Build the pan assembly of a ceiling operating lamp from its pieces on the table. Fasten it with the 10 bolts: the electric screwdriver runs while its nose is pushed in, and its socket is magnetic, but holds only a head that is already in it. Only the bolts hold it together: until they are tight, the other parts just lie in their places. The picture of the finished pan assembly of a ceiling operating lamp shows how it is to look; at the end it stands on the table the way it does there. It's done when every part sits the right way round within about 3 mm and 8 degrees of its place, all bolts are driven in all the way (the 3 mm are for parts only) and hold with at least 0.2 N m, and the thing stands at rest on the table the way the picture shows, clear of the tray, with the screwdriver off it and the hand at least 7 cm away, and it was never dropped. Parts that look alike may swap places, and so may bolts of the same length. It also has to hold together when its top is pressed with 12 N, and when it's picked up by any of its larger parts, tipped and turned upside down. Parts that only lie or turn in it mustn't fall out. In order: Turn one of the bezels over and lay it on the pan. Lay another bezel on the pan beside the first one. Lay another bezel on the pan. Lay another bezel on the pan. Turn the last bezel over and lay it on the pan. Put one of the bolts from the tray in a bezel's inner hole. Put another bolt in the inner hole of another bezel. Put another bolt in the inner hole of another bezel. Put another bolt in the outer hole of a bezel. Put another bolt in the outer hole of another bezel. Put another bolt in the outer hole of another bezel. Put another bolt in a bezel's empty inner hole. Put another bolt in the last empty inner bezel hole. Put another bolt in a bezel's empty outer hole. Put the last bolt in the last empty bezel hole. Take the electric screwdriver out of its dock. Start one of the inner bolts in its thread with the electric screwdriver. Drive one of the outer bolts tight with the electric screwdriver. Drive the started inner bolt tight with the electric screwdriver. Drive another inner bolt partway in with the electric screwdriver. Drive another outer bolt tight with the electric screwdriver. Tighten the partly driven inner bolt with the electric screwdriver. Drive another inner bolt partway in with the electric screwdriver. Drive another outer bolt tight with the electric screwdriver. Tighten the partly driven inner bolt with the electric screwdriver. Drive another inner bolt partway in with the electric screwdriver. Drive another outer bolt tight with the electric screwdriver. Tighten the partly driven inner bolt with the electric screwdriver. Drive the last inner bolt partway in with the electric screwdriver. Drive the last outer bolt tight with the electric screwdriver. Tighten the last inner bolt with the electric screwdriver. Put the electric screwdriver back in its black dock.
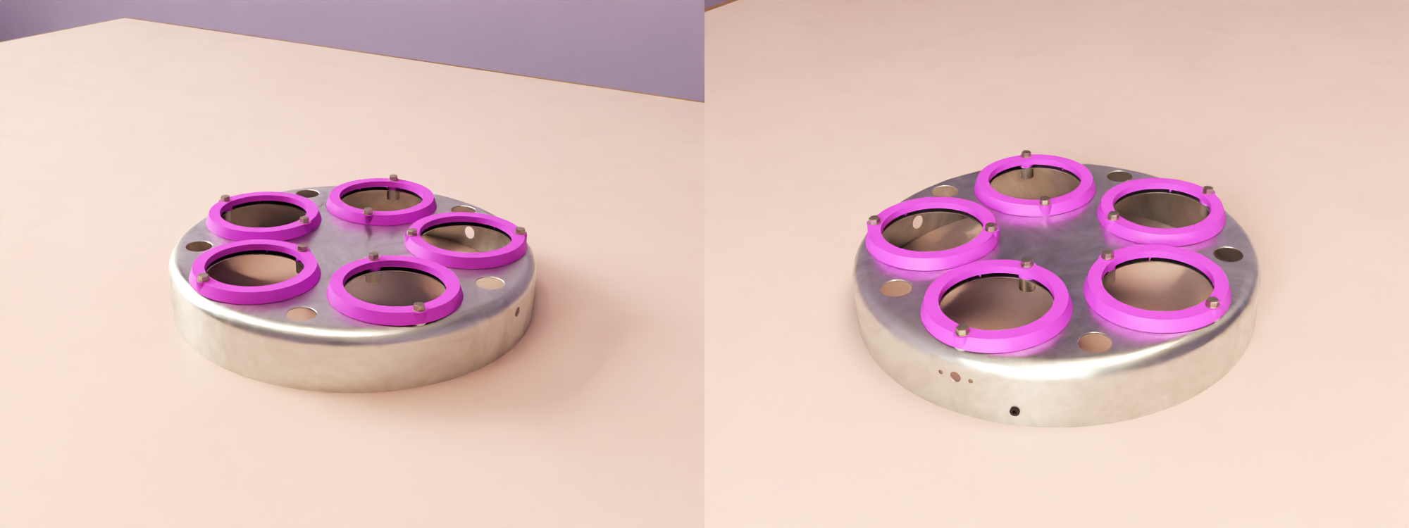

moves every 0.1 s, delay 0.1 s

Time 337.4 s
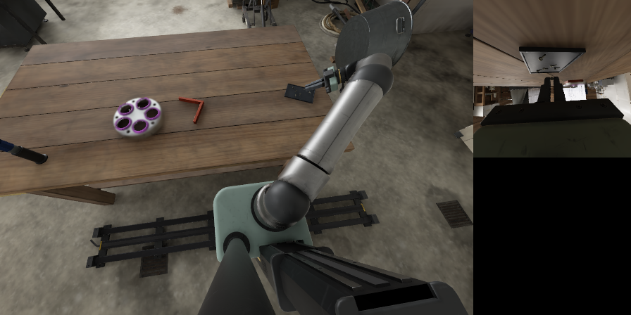C566 R583641416418556505496503400006e584571342

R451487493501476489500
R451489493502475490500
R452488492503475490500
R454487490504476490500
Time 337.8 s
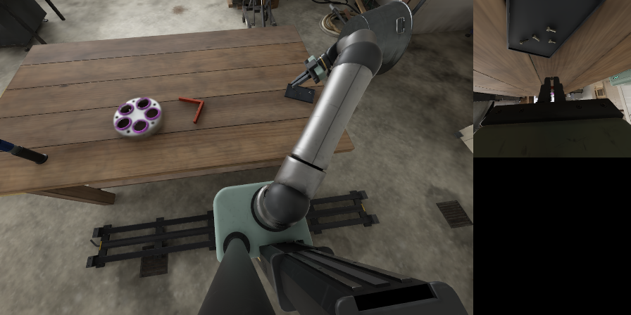C566 R564636413428567481528503404006e572564346

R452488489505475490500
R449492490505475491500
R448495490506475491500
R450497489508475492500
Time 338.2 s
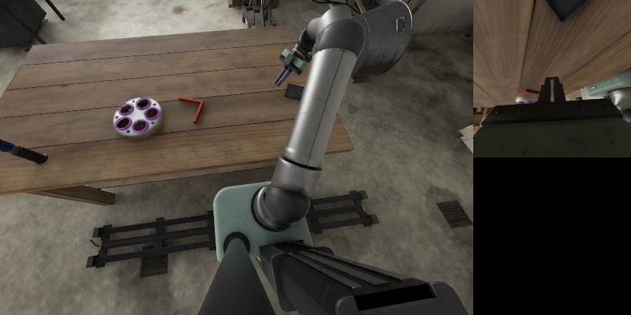C566 R539632407453580462566503425006e550551345

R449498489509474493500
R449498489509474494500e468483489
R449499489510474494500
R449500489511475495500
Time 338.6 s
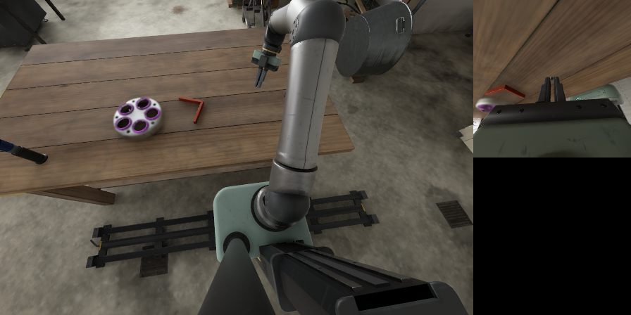C566 R518631401475588459588503452006e539544341

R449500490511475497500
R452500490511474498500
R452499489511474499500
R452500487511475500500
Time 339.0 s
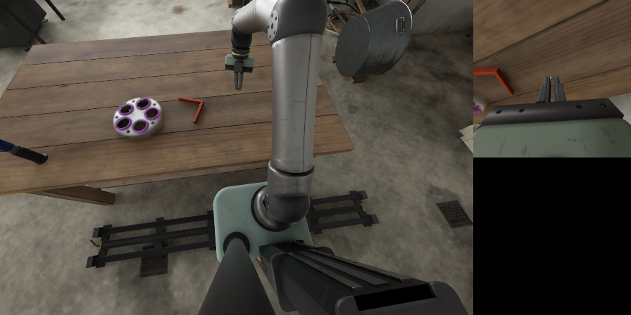C566 R494631395496596471600502496006e523537334

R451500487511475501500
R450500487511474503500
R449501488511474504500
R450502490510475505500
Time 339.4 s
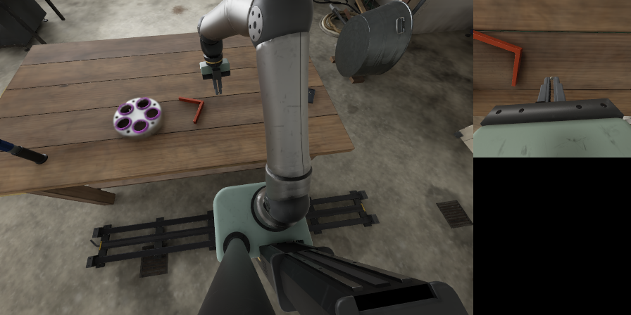C566 R475631389502599485595502530006e517534329

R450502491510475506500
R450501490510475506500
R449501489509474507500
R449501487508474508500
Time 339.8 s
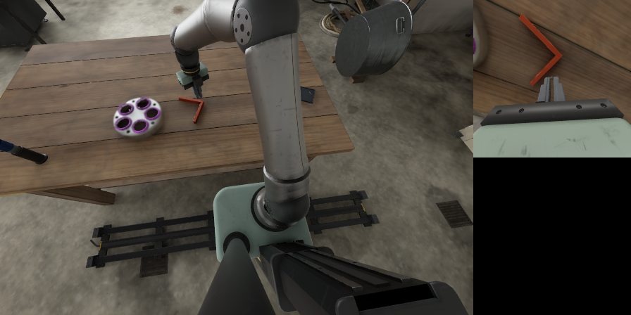C566 R453632384497600501576502565006e511533325

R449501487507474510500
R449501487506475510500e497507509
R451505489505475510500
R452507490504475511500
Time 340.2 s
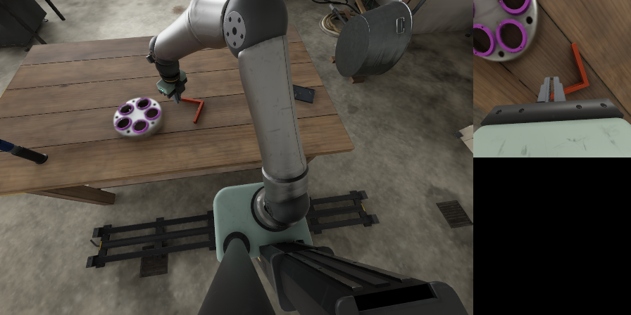C566 R429633377480598508541501591006e507537328

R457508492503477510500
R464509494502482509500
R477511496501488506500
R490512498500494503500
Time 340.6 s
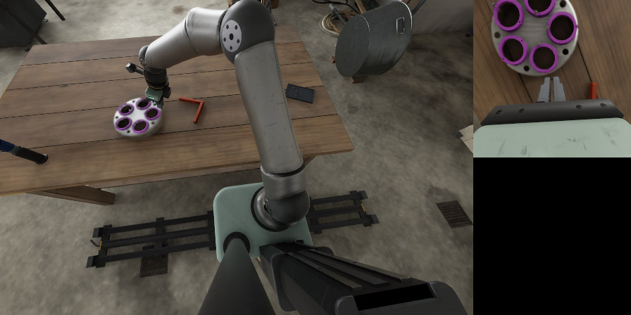C566 R414637374466594503512501599006e505543334

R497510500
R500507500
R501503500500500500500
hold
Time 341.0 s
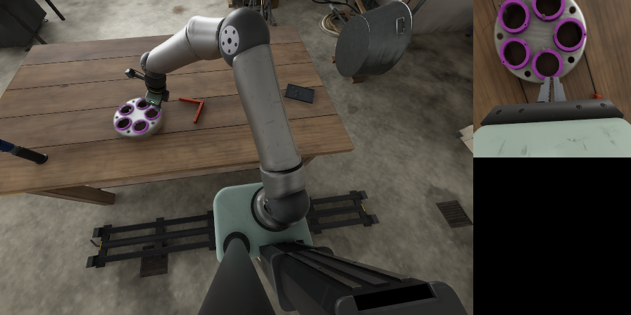C566 R411641373464593502507501600006e504546337

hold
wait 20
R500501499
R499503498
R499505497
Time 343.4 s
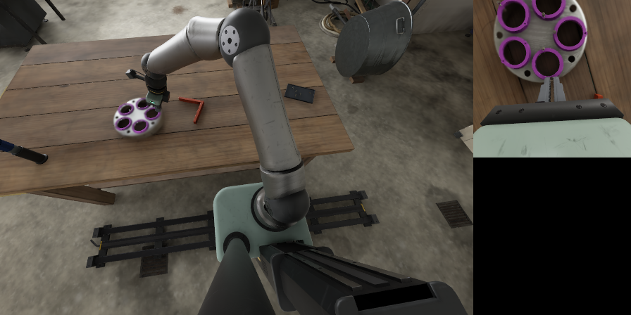C566 R411641373464593502507501600006e504546337

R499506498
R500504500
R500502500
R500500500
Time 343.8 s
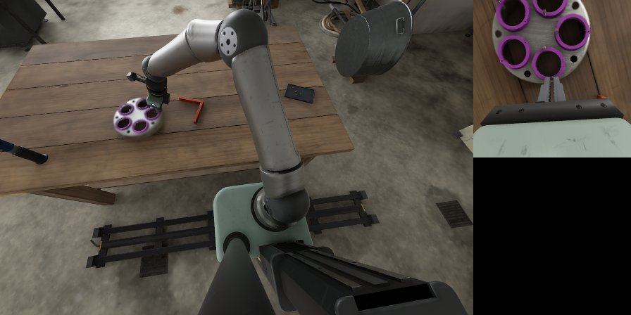C566 R411643373464593502507501600006e503547337

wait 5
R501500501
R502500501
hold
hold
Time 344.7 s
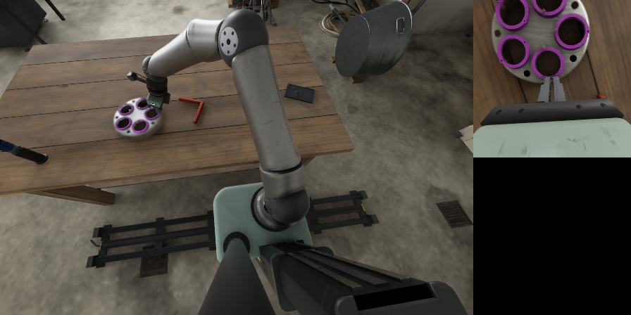C566 R411643373464593502507501600006e504547337

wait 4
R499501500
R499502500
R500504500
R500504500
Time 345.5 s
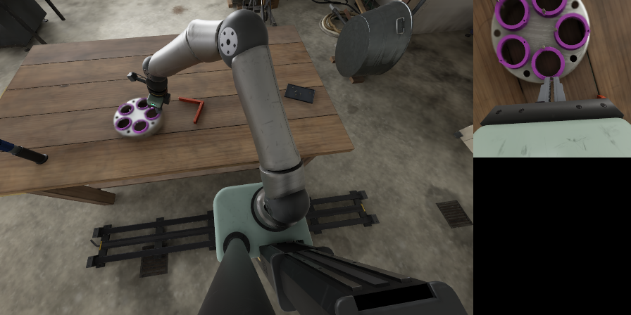C566 R411644373463593502507501600006e503547337

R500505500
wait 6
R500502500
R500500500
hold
